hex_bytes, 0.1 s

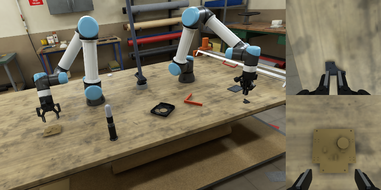R -659 618 1005, 12 93 -36, -95 0 -32, 73. L 639 596 1122, -1 100 1, -19 -1 98, 12. Camera 684, -4 45 89, 100 9 0

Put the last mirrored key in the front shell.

8008008008008008002557F180383580A7FE7F8DC0
